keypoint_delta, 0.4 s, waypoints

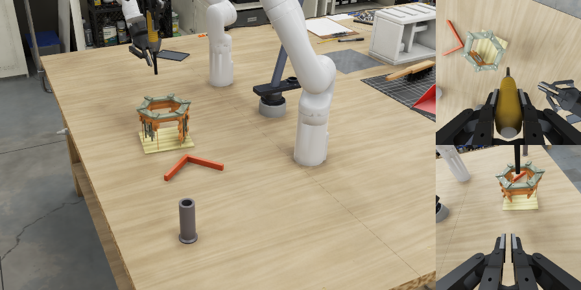R -244 642 1686, 36 62 -69, -92 14 -36, 8. L -209 456 1525, 0 100 0, -66 0 75, 30. Camera 827, 0 51 86, 100 0 0

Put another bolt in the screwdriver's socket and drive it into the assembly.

R499485585495531532486538536 L495499503519499479479500523
